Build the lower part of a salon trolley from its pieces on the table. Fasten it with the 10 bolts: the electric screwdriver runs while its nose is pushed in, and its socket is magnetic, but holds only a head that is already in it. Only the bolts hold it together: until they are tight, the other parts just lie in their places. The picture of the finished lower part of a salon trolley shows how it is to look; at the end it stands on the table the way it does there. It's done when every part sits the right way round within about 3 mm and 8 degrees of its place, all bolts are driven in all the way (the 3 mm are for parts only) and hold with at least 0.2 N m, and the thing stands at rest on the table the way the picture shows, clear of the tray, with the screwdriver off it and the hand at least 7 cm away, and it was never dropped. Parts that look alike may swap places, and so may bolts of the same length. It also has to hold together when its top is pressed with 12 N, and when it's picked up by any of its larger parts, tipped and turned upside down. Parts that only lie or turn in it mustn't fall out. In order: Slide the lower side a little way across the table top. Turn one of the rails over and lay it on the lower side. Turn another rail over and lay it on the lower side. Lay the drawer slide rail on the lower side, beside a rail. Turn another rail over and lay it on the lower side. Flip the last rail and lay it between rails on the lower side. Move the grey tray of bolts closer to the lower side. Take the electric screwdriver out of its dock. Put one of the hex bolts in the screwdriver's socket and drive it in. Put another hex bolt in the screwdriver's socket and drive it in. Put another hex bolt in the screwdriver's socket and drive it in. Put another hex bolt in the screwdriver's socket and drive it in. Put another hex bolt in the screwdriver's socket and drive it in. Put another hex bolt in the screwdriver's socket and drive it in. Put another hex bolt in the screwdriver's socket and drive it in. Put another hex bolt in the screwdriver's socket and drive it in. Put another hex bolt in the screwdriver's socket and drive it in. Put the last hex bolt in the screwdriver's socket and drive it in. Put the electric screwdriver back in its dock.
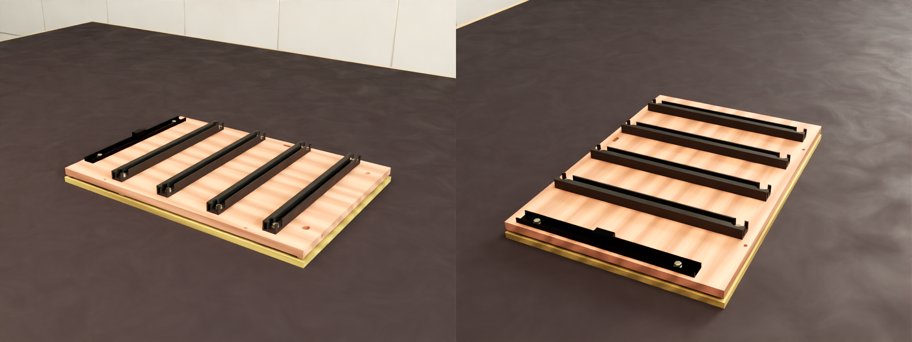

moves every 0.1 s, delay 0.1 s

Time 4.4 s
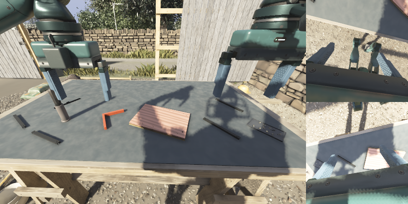C531 R549531311500600500400500503110e607511278 L452536316500600500600500497110e391515290 E502531

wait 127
R500495500 L500495500
R500487500e500487500 L500487500e500487500
R500478500e501477500 L500478500e499477500
R500474500e502471500 L500473500e499471500
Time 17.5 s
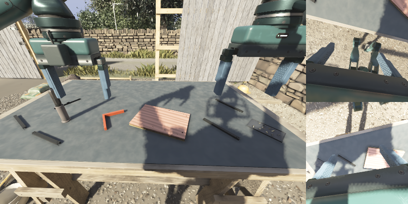C531 R549530311500600500400500503110e606511278 L452535316500600500600500497110e391516290 E502531

R500473500e502471501 L500473500e499471501
R500473500e502472502 L500474500e499472502
R500477500e502476502 L500478500e498477502
R500486500e503483502 L500486500e498484502
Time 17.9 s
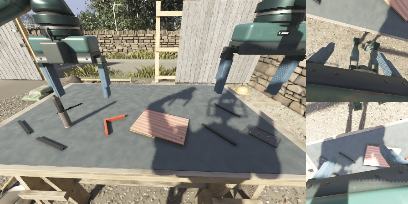C531 R549529311500600500400500503110e606509277 L452534316500600500600501497110e391514289 E502531

R500495500 L500495500
hold
L500500500
hold
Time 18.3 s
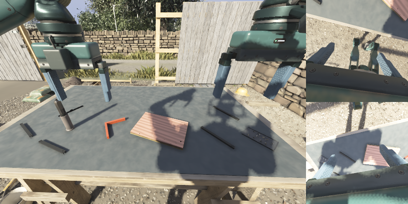C531 R549531311500600500400500503110e607511278 L452536316500600500600500497110e391515290 E502531

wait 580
E501501
E517506
E545517
E577528
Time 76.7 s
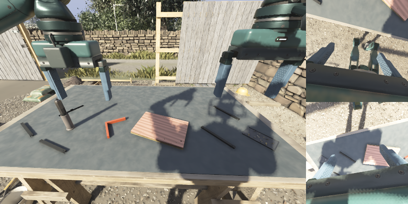C531 R550531310500600500400500504110e607511276 L453536317500600500600500496110e392515291 E503531

E599537
E600537
E578529
hold
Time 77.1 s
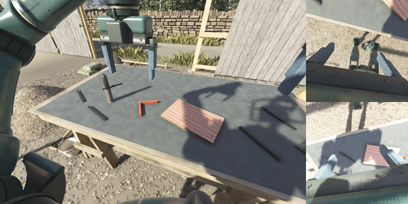C539 R577528284499600500410500543110e617508231 L491533328500600500590500457110e424512328 E526540

hold
hold
hold
hold
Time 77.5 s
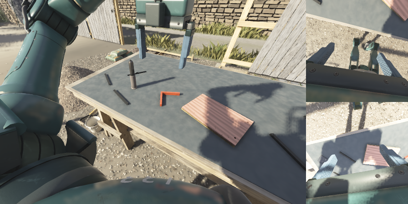C542 R583527275499600500415500552110e616507218 L502532328500600500585500447110e435511336 E532542

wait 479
E496500
E478500
E447500
E412500
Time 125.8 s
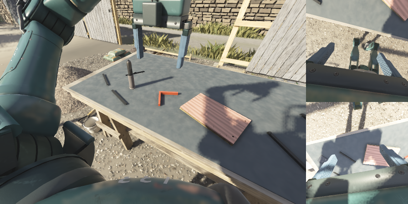C542 R581527279499600500413500549110e617507223 L498532328500600500587500451110e431511333 E529542

E381500
E360500
E351500
E356500
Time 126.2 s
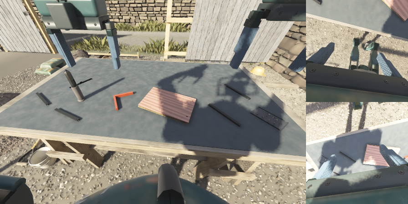C542 R548527313500600500400500502110e606507280 L452532317500600500600500497110e390511291 E502542

E373500
E402500
E439500
hold
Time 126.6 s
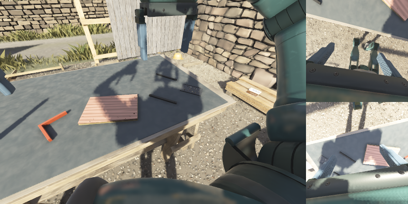C542 R500527328500600499412500453110e567507328 L414532284499600500588500547110e374511230 E472542

hold
hold
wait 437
E507500
E530501
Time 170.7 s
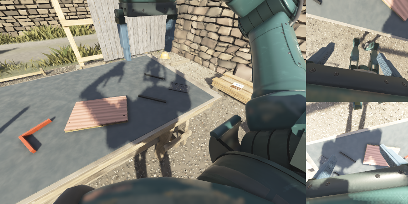C542 R494527328500600499415500447110e560507333 L411532278499600500585500553110e375511222 E468542

E562502
E592503
E606504
E599503
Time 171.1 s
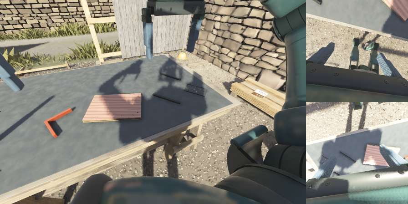C542 R518527326500600500405500470110e584507314 L426532298499600500595500530110e377511253 E482542

E571502
hold
hold
hold
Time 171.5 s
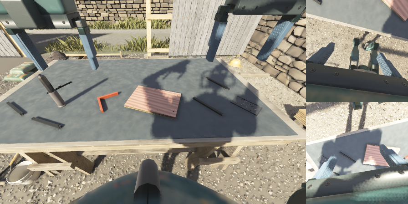C543 R545527315500600500400500498110e604506285 L448532316500600500600500502110e388511286 E499543

hold
hold
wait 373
B504500500
B516500500
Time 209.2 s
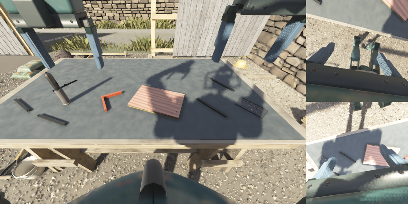C543 R546527314500600500400500500110e605506283 L450532317500600500600500500110e389511288 E500543

B532500500
B546500500
B554500500
B555500500
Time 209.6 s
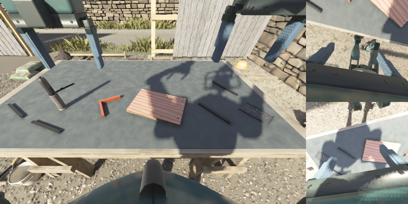C543 R546527314500600500400500500110e605506283 L450532317500600500600500500110e389511288 E500543

B549500500
B538500500
B523500500
hold
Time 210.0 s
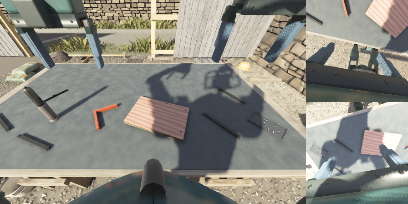C543 R546527314500600499400500500110e605506281 L450532316500600500600500500110e389511286 E500543

hold
hold
hold
hold
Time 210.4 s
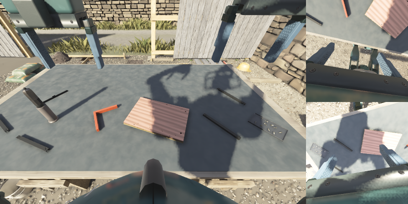C543 R546527314500600500400500500110e605506283 L450532317500600500600500500110e389511288 E500543

hold
hold
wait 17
R500504501500503500500 L501504503500498500500
R500509503500506500470e502499496 L502509506500496500470e500498499
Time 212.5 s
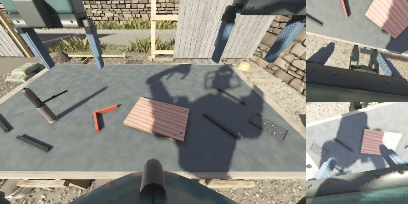C543 R546527314500600500400500500110e605506283 L450532317500600500600500500110e389511288 E500543

R500520506500513500500e504496492 L503518512500492500500e499495497
R500528509500519500500 L504526518500488500500e500493497
R500536511500525500500 L506534524500484500500e503496501
R500542513500528500500e505510501 L507539528500482500500
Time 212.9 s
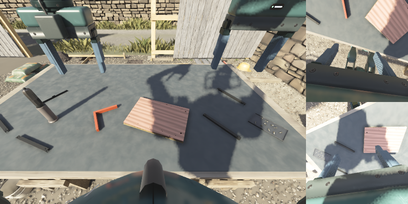C543 R546534317500600500402500517086e607506281 L451539321499600500599501511086e389510288 E500543

R500545514500530500500 L507542529500481500500
R499545514501531500500 L507542528501481500500
R499544514501530500500 L507542528501481500500
R499543514500530500500 L507541529501481500500e511513514
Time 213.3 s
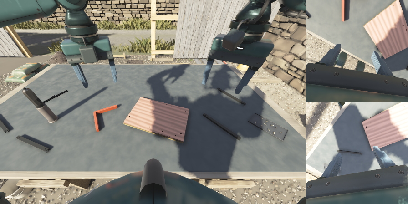C543 R546555323500600500421500561080e608512283 L454558334499600500592501540080e393515294 E500543

R499544514500530501500 L507541529500481500500
R499544513501530501500 L506541528500481500500
R499544513501530500500 L506542528501481499500
R498544513500530500500 L507542529501481499500
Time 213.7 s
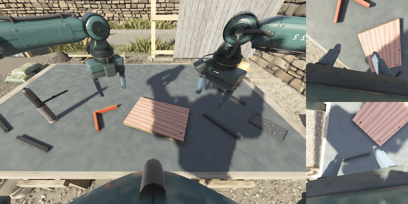C543 R545571328500600500450500586080e608517286 L456573345499600499579501561080e398519299 E500543

R498544513500531500500 L507542529500481500500
R499545513500531500500 L508542529500481500500
R499545513501530500500 L507542528501481500500
R499544513501529500500 L507541528501482500500
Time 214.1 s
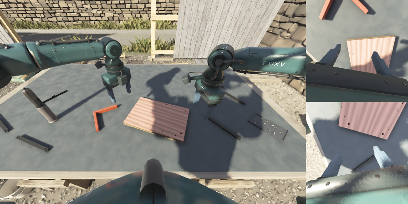C543 R545592334500600499497501600080e604526292 L460593358499600499557501582080e408530307 E500543

R499542511501526500500e491514510 L506540525501484500500
R500539509500521500500 L505538521501486500500
R499532506500514500500 L503532514501491500500e517517506
R499525503501507500500e496511505 L502525508501495500500
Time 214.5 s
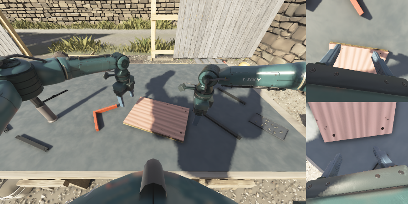C543 R544607338500600500529500596080e602529295 L462606367499600499539501592080e415537310 E500543

R500517501501503500500 L501517503
R500509501 L500511501
R500506500 L500507500
hold
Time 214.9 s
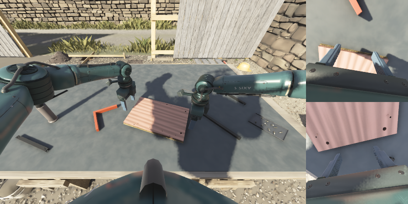C543 R544615339500600500536500593080e600534297 L462616369499600500535500594080e419541311 E500543

hold
hold
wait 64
R500501500
R500502500 L500502500
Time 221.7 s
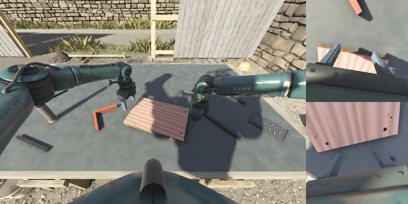C543 R544615339500600500535500594080e600534297 L462616369499600500535500594080e419541311 E500543

R500505500 L500505500
R499509499 L501510500
R499513499 L501512500499499500500
R498514499500499500500 L501513500
